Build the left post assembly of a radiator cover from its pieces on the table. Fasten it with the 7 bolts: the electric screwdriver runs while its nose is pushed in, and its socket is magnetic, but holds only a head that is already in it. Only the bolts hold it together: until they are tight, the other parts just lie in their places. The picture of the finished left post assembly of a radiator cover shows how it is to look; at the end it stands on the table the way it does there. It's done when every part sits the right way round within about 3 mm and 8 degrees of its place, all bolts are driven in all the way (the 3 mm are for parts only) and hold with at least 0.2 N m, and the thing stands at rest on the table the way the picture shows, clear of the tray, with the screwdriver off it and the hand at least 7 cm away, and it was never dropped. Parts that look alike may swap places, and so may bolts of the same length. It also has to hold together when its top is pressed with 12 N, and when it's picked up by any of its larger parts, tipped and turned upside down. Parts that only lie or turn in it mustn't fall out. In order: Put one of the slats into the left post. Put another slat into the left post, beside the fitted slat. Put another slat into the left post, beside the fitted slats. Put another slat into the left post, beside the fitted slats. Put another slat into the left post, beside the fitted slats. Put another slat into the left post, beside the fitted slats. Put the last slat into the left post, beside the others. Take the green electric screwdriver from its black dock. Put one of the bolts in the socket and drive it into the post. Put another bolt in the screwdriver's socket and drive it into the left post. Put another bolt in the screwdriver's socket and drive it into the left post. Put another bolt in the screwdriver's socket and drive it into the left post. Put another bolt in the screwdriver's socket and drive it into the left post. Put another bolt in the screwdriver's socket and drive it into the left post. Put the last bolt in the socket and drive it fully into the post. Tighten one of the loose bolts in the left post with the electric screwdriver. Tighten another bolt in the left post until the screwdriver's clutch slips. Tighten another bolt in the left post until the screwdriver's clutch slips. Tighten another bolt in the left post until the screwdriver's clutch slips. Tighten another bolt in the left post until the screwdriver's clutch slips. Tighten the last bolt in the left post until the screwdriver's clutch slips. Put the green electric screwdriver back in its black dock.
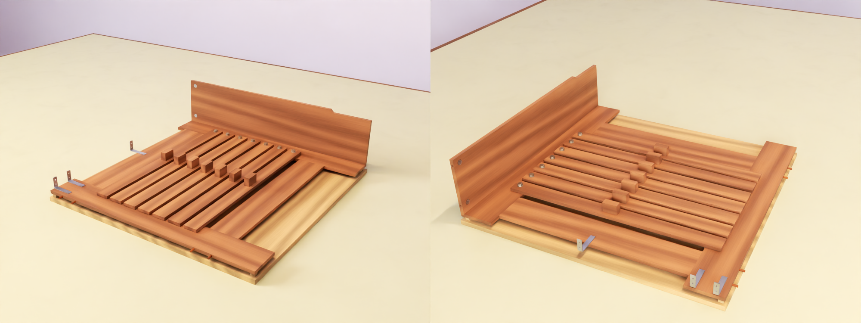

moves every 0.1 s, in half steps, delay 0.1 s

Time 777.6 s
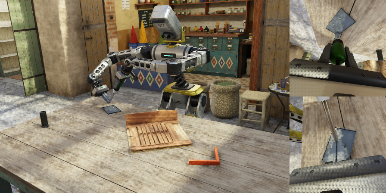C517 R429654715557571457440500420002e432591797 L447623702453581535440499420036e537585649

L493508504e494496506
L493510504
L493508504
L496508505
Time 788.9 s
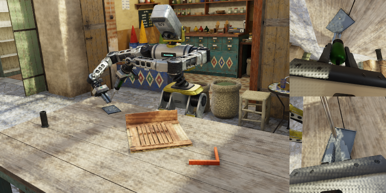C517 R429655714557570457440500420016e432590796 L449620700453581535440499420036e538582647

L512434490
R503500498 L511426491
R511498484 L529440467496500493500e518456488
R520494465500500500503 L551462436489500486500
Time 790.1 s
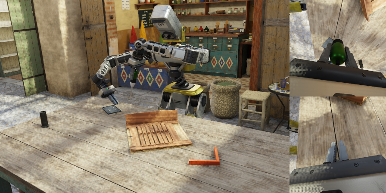C517 R448648684557571458440500420009e428598775 L480601661478596516440499420036e561567633

R548482416e498504427 L566504410485500481500
R548482416500500500503 L564504411486500483500
R549482418498500501503 L563510414485500481500
R551484420498502501494 L559520419485500481500
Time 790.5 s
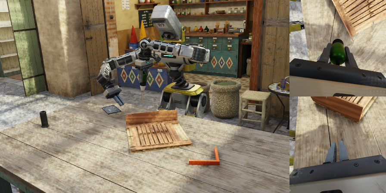C517 R457645667557571458440500420013e428598762 L493602644490599507440500420036e568565631

R549484418 L542548444490500488500
R549486414500500500493 L525578469e524530489
R546486420 L512582490499500498500
R542486432 L506566501
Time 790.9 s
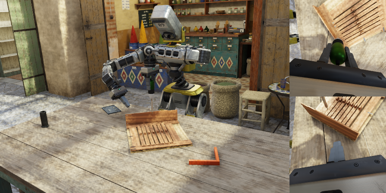C517 R469642649557571458440500420000e432599744 L503613631499600500440499420036e575569629

R533490448 L502546506
R524498460 L500530504
R517510475 L498514501
R512520485
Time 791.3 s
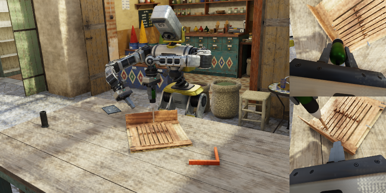C517 R477640636557571458440500420000e439599730 L503625631499600499440499420036e576574628

R506524491
R501524497
R499518498
R500510500
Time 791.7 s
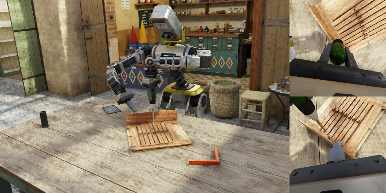C517 R478644634556571458440500420000e440601729 L503625631499600499440499420036e576574628

R500506500
hold
hold
hold
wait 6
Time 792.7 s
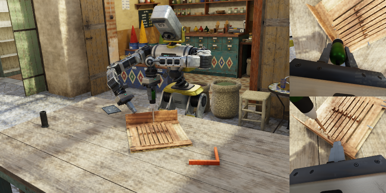C517 R478645634557570457440500420000e440601729 L503625631499600499440499420036e576574628

hold
hold
hold
hold
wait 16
